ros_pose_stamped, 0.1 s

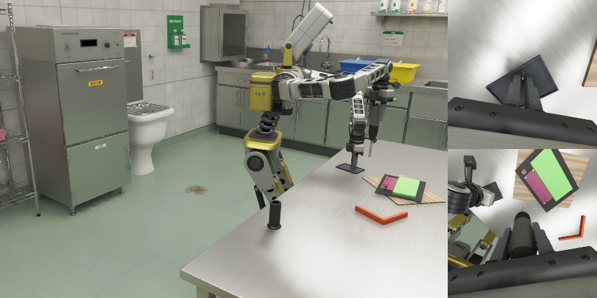R 442 -156 1059, 0 0 -100, 74 -67 0, 37. L 391 -1 775, 0 0 -100, 19 -98 0, 10. Base. Camera 254 -1911 1443, -25 92 -31, 96 27 2
right_pose: {position: {x: 0.4422, y: -0.1556, z: 1.0592}, orientation: {x: -0.913, y: -0.408, z: 0.000, w: 0.001}}
right_gripper: {position: 0.0374}
left_pose: {position: {x: 0.3905, y: -0.0007, z: 0.7750}, orientation: {x: -0.996, y: -0.093, z: 0.001, w: 0.000}}
left_gripper: {position: 0.0095}
base: {forward: 0.0000, left: 0.0000, turn_left: 0.000}

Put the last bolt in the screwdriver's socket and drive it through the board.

right_pose: {position: {x: 0.4420, y: -0.1555, z: 1.0607}, orientation: {x: -0.913, y: -0.408, z: 0.000, w: 0.000}}
right_gripper: {position: 0.0276}
left_pose: {position: {x: 0.3904, y: -0.0008, z: 0.7752}, orientation: {x: -0.996, y: -0.093, z: 0.000, w: 0.000}}
left_gripper: {position: 0.0065}
